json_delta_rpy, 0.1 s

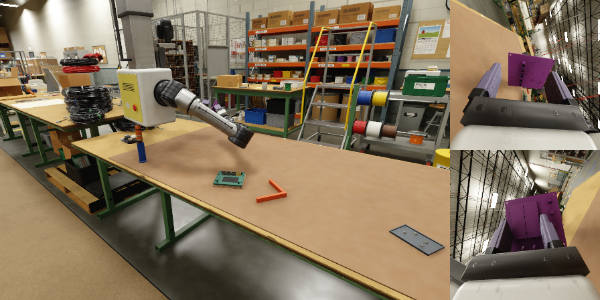R 462 -40 223, 27 89 36, 42 23 -88, 52. L 475 72 225, 49 -87 0, -44 -25 86, 80. Base. Camera -552 -1294 537, 61 71 -35, 76 -65 -2

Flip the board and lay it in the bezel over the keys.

{"right": {"position": {"x": 0.2, "y": 1.0, "z": 0.2}, "grip": 0.45}, "left": {"position": {"x": 0.3, "y": -0.3, "z": 0.0}}}
